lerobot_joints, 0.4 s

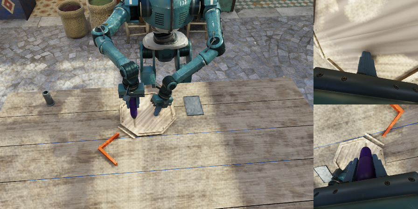R joints 89 29 -86 58 -92 93 30, 603 -232 222, 1 0 -100, -1 -100 0, 34. L joints 78 -1 -113 65 -96 42 -89, 498 -115 23, 17 -35 -92, -31 87 -38, 0. Torso joints 403. Base. Camera 1358 -194 1064, -66 6 -75, 9 100 0
{"right_j1.pos": 89.3, "right_j2.pos": 28.8, "right_j3.pos": -86.0, "right_j4.pos": 58.0, "right_j5.pos": -92.4, "right_j6.pos": 92.8, "right_j7.pos": 29.6, "right_grip.pos": 30, "left_j1.pos": 77.6, "left_j2.pos": -1.2, "left_j3.pos": -112.7, "left_j4.pos": 65.5, "left_j5.pos": -95.7, "left_j6.pos": 42.2, "left_j7.pos": -88.5, "left_grip.pos": 0, "t1.pos": 402.7, "forward.pos": 0.0, "left.pos": 0.0, "turn_left.pos": 0.0}

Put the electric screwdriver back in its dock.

{"right_j1.pos": 89.0, "right_j2.pos": 28.5, "right_j3.pos": -86.2, "right_j4.pos": 57.1, "right_j5.pos": -92.5, "right_j6.pos": 92.6, "right_j7.pos": 29.1, "right_grip.pos": 0, "left_j1.pos": 77.0, "left_j2.pos": -1.6, "left_j3.pos": -113.1, "left_j4.pos": 64.7, "left_j5.pos": -96.0, "left_j6.pos": 42.0, "left_j7.pos": -88.6, "left_grip.pos": 0, "t1.pos": 402.4, "forward.pos": 0.0, "left.pos": 0.0, "turn_left.pos": 0.0}
